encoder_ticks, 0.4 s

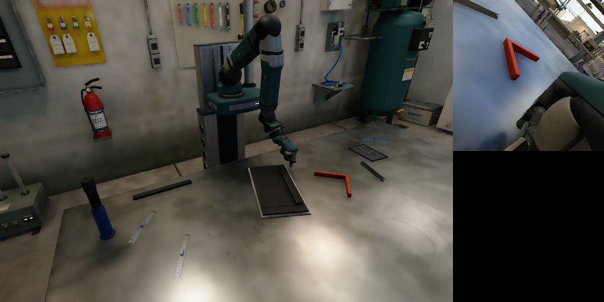R joints -9 47 138 -50 0, 473 79 27, 14 2 -99, 98 16 14, 0, tips 21 44 80, 18 48 125, 6 44 74. Torso joints 645. Base. Camera 1212 -543 600, -81 35 -47, 42 91 -5
1947,2580,3623,1477,2045,0,21,44,80,18,48,125,6,44,74,645,0,0,2048

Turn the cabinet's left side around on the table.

1947,2592,3616,1472,2045,0,21,44,81,17,48,125,6,44,74,645,0,0,2048
